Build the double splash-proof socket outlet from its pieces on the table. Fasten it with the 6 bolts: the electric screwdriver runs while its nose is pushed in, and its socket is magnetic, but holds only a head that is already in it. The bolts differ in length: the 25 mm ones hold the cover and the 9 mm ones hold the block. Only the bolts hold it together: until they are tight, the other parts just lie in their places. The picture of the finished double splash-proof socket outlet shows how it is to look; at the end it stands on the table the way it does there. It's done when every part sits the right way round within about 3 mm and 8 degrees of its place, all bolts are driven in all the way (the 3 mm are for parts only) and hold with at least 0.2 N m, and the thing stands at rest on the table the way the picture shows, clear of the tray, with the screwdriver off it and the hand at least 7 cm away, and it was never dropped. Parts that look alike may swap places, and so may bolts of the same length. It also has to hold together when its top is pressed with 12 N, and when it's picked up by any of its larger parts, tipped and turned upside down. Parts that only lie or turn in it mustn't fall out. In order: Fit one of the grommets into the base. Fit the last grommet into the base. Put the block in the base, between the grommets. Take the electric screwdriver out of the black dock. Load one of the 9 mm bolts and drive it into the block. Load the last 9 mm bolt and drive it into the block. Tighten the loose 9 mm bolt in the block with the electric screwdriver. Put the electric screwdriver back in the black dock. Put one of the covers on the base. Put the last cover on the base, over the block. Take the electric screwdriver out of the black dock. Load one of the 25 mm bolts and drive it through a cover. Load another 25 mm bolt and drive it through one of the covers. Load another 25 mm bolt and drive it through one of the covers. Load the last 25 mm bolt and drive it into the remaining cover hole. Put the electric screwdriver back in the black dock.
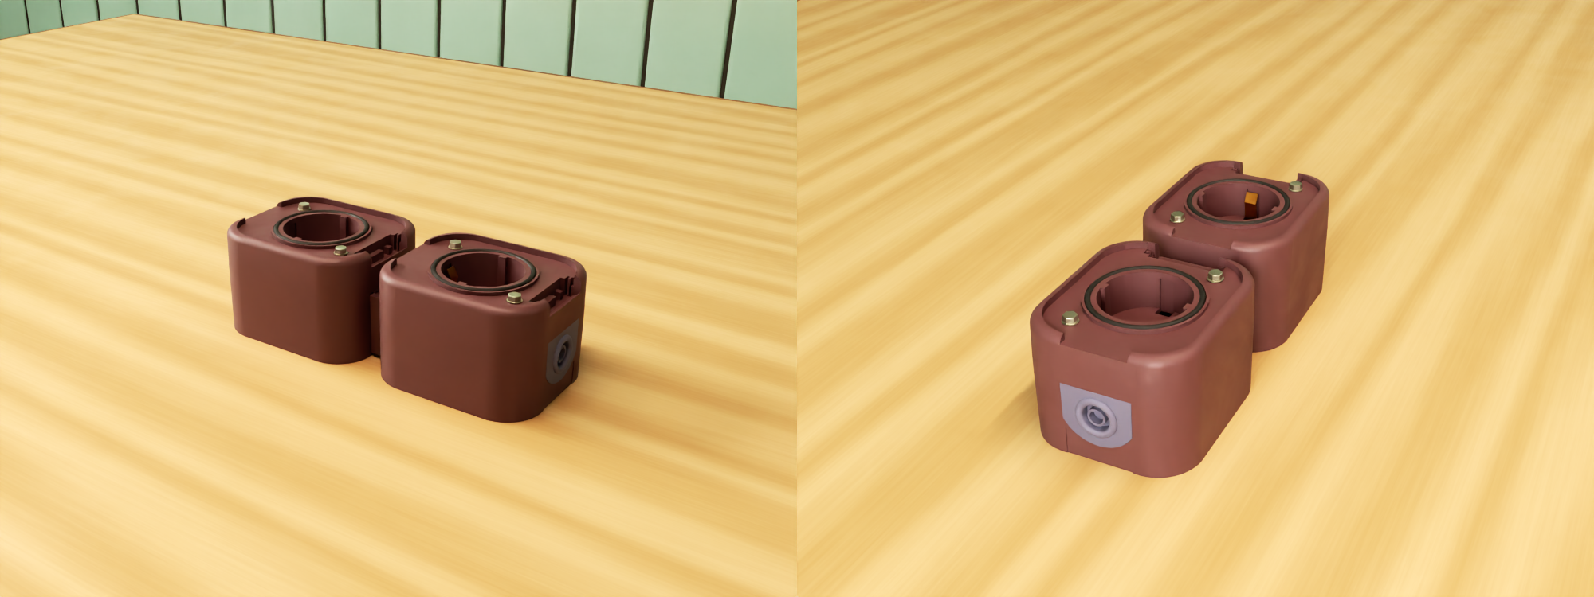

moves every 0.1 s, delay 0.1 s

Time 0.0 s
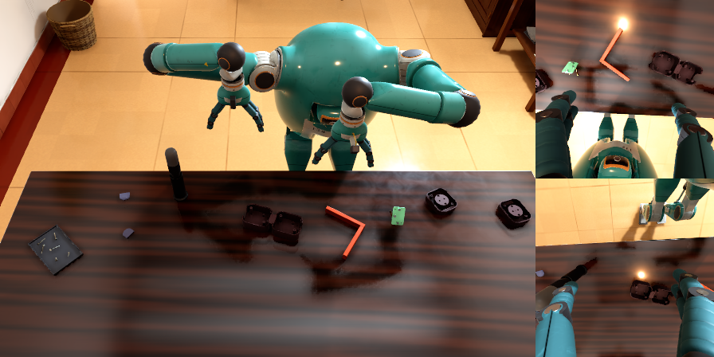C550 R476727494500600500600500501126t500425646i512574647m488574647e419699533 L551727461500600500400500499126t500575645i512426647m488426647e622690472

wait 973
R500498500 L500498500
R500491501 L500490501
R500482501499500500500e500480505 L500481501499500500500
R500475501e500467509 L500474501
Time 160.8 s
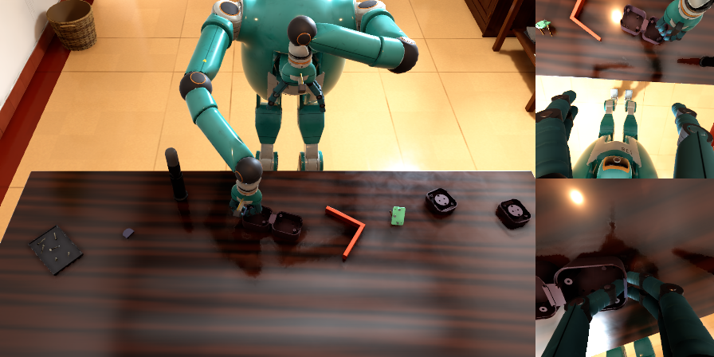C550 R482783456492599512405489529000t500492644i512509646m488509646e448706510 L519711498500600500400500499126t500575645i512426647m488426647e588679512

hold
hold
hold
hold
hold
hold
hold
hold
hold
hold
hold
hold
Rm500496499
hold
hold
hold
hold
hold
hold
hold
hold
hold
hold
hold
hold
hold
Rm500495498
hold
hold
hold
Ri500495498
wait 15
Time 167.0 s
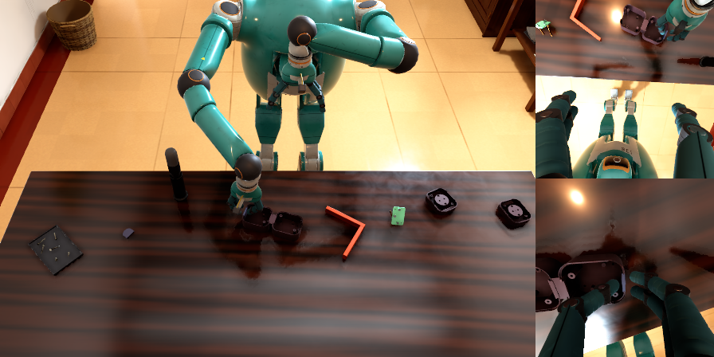C550 R482779456492599512405489529014t500484645i512515646m488515647e447704510 L519711498500600500400500499126t500575645i512426647m488426647e588679512

R500478499
R499485500
R500493500
hold
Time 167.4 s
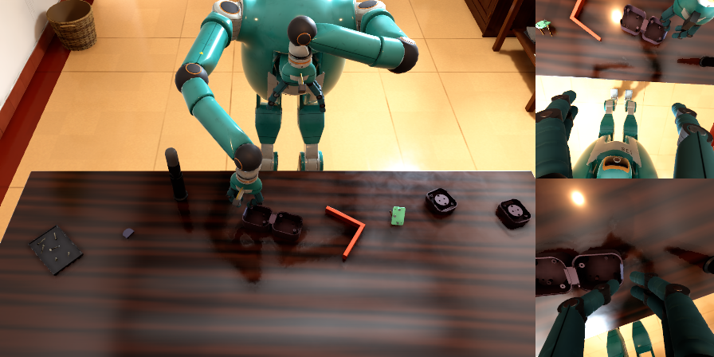C550 R482770456492599512405489529014t500484645i512515646m488515647e445699510 L519711498500600500400500499126t500575645i512426647m488426647e588679512

hold
hold
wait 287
B501498500
B501495500
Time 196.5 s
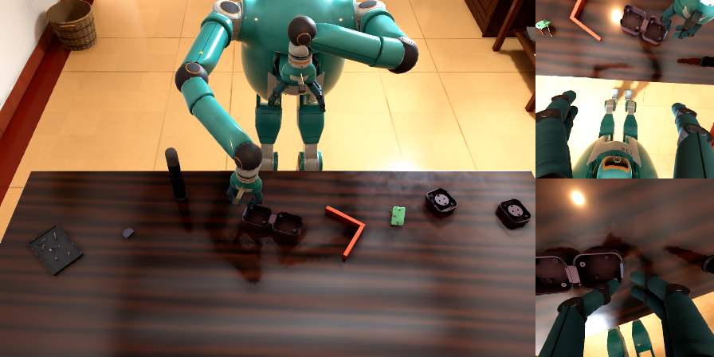C550 R482769456492599512405489529014t500484645i512515646m488515647e446699510 L519711498500600500400500499126t500575645i512426647m488426647e588679512

B502492500
B503489500
B503487500
B504485500
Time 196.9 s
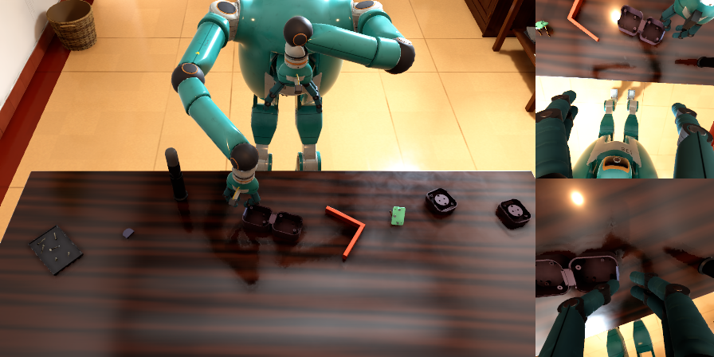C550 R479769456492599512405489529014t500484645i512515646m488515647e442699509 L516711497500600500400500499126t500575645i512426647m488426647e585679511

B505482500
B505479500
B505477500
B506475500
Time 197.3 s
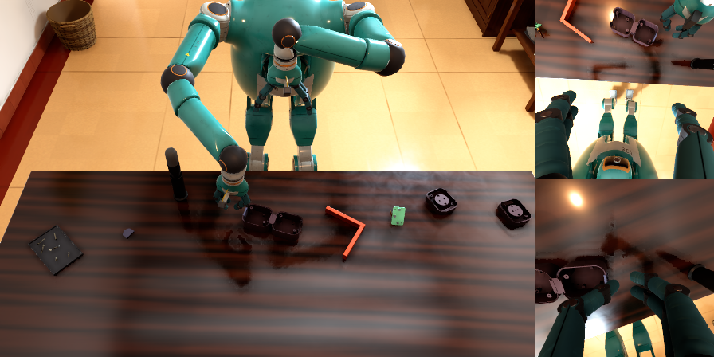C550 R472769453492599512405489528014t500484645i512515646m488515647e435699507 L509711495499600500400499499126t500575645i512426647m488426647e577679509

B507473500
B507472500
B508470500
B508468500
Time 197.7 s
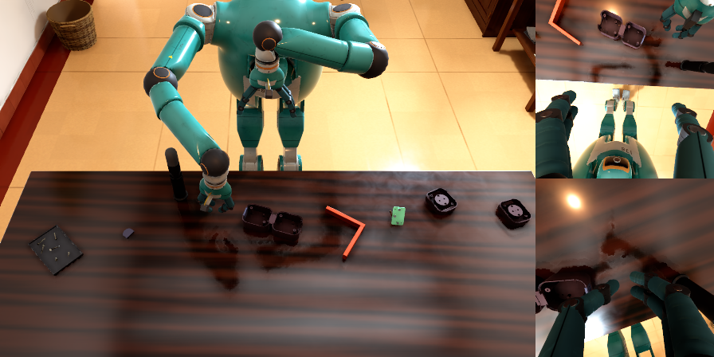C550 R460770450492599512405489528014t500484645i512515646m488515647e423699504 L497711492500600500400500499126t500575645i512426647m488426647e565679506

B508466500
R499500500 B509465500
B510463500
B510463500
